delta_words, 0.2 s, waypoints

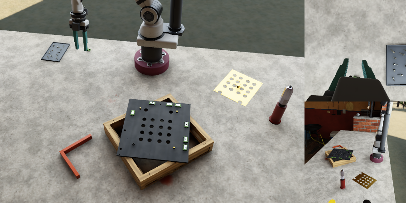R -343 893 1186, -5 98 -21, -96 2 29, 34. Camera 966, 0 73 68, 100 0 0

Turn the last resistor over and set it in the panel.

R right 10 down 7 away 50 cw 8 tipleft 1 open 4
